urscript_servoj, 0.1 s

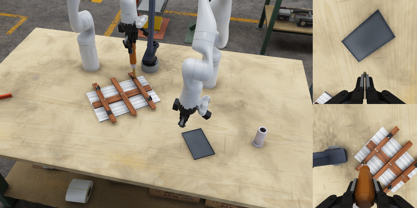R joints 54 3 -20 120 1 56 7, 138 -55 223, 0 2 -100, 99 -13 0, 30. L joints 8 31 2 105 -10 49 -82, 466 251 114, -9 -10 -99, 99 -13 -8, 2. Camera 1254 307 1014, -69 -15 -71, -21 98 0
servoj([0.9461, 0.0607, -0.3516, 2.1011, 0.0168, 0.9692, 0.1302]) # right
rq_move(164) # right
servoj([0.1321, 0.5459, 0.0389, 1.8278, -0.1752, 0.8585, -1.4228]) # left
rq_move(250) # left

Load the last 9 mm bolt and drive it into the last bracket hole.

servoj([0.9478, 0.0702, -0.3521, 2.1033, 0.0205, 0.9639, 0.1259]) # right
rq_move(255) # right
servoj([0.1074, 0.5312, -0.0446, 1.8407, -0.1634, 0.8747, -1.2424]) # left
rq_move(254) # left
